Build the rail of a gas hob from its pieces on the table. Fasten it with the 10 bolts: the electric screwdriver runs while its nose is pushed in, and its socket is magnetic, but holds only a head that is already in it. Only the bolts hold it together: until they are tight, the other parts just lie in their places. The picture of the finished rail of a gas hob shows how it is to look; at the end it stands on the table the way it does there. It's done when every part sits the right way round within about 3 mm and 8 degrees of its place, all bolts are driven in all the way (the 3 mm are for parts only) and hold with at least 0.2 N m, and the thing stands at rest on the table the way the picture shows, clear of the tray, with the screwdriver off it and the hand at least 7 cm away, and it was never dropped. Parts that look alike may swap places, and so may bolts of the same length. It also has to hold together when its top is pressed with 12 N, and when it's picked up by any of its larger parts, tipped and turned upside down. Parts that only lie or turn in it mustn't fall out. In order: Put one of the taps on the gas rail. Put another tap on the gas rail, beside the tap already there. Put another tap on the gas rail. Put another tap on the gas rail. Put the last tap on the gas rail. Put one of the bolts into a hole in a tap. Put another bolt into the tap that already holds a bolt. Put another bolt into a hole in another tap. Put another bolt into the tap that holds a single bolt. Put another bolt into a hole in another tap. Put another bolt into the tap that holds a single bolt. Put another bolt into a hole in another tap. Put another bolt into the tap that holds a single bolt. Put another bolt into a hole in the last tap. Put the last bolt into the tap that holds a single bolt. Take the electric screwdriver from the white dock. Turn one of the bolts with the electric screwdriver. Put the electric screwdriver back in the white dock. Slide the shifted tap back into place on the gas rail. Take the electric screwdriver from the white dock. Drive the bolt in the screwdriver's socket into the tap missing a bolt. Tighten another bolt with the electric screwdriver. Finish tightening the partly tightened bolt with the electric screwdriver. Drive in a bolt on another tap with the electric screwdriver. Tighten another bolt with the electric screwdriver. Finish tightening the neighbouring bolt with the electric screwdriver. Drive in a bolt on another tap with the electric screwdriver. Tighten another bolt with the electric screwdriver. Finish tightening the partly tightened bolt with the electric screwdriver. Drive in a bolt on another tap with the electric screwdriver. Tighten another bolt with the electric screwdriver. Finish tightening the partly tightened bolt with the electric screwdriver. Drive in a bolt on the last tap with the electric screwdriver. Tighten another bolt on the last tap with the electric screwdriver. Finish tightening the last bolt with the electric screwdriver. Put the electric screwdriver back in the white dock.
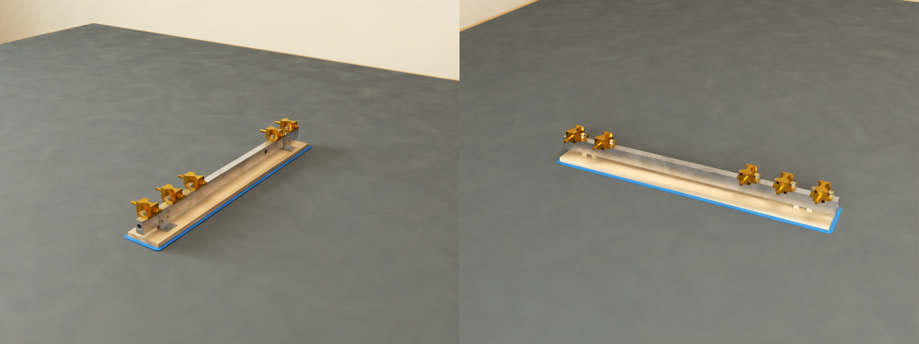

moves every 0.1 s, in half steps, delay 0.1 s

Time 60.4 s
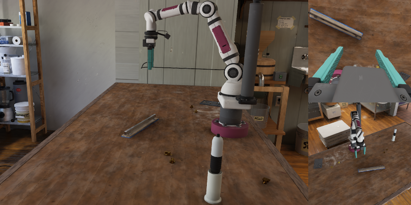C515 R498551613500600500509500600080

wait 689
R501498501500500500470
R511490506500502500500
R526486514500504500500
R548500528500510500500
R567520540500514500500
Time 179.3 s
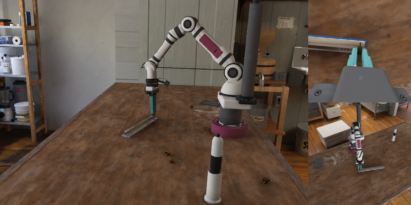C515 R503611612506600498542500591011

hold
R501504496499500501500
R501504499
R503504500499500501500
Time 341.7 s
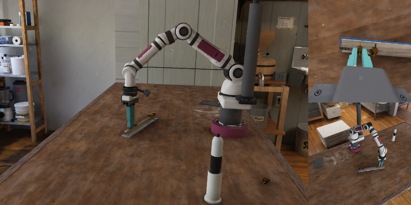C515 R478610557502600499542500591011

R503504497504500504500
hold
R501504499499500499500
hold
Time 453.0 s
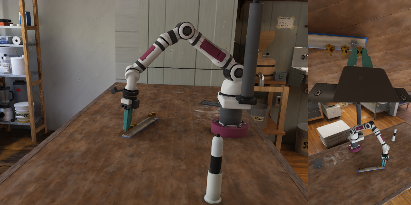C515 R474611548490599505457500410011

hold
hold
R500488500
R500472500500500500540
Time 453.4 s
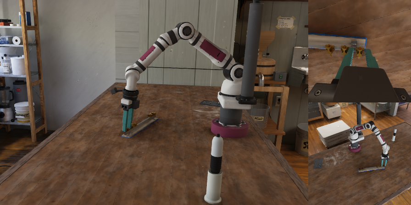C515 R474611548490599505457500410029

R506464508500500500540
R517468522500504500527
R536476543500510500500
R556480566500520497500
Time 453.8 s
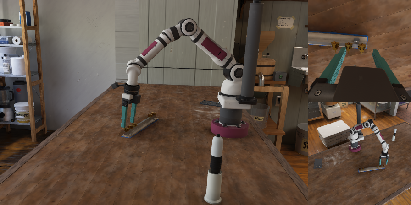C515 R476605550489599505456500410070

R567482580500526497500
R572484587500530497500
R573488588500534497500
R572490587499534496500
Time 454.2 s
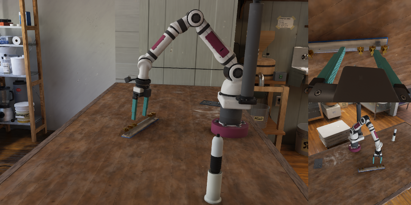C515 R489601565490599505442499419070

R569494587499534496500
R570498588500536494500
R572500590501536496500
R573498588501536496500
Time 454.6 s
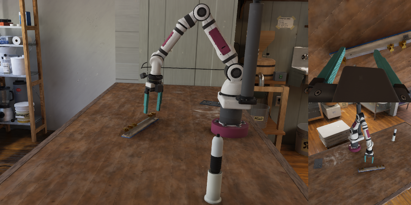C515 R503599583493600505424498435070

R572498587500536497500
R573498588500536497500
R575500590500536497500
R576500591501536496500
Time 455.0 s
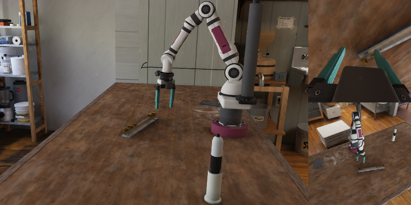C515 R518599601495600505410498457070

R575500592501536496500
R573500594500536497500
R572500595500536497500
R573500594501536496500
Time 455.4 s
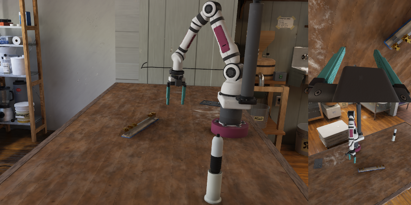C515 R534599620497600504402498482070

R573500591501536496500
R570502591500536497500
R572504590500536497500
R575504590500536497500
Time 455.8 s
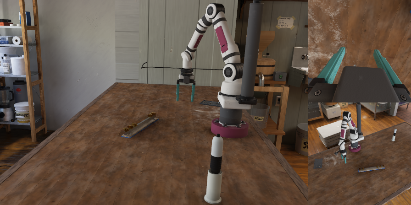C515 R548599638499600502400498507070

R576504588500534497500
R576506588501534499500
R576506588503534497500
R575506590500534497500
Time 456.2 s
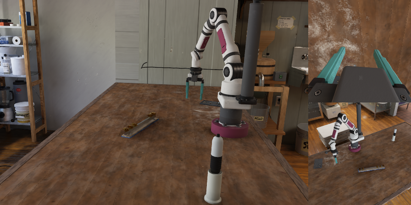C515 R564600656499600501405499532070

R573508591500532497500
R572508593501532499500
R566508587501530499500
R563508581501526499500
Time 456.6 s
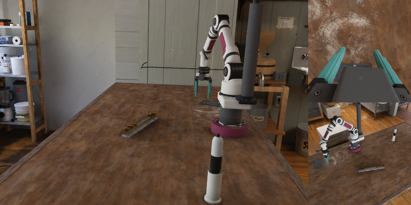C515 R578601675499600500415500553070

R556510574501520499500
R547510563503516500500
R539510549503510500500
R527510535
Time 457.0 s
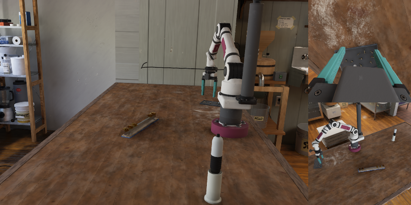C515 R590603690499600499425500566070

R516508521
R507504510
hold
hold
